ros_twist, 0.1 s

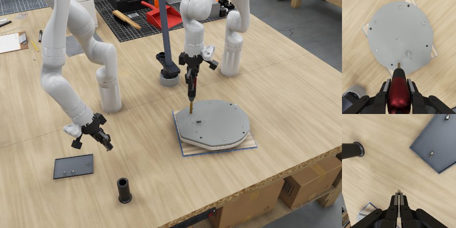R 367 -436 850, 18 38 -91, -88 -36 -33, 2. L 308 -44 975, 1 1 -100, 70 -71 0, 34. Camera 1199 -571 1741, -67 32 -67, 44 90 0

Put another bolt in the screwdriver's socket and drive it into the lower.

right_twist: {linear: {x: 0.012, y: 0.071, z: 0.009}, angular: {x: -0.05, y: -0.26, z: 0.72}}
right_gripper: {position: 0.000}
left_twist: {linear: {x: 0.000, y: 0.000, z: 0.000}, angular: {x: 0.00, y: 0.00, z: 0.00}}
left_gripper: {position: 0.020}
